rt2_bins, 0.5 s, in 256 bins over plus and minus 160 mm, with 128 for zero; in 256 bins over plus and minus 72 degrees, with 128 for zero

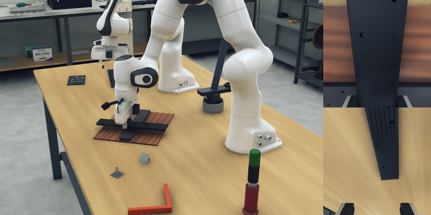R 345 -538 106, 15 26 -95, -92 38 -5, 62. L 441 62 44, 0 0 -100, -59 -81 0, 47. Camera 908 1616 789, -34 -86 -39, -93 38 -1

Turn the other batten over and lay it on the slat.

0 96 52 104 106 141 142 57 128 128 128 128 128 128 136
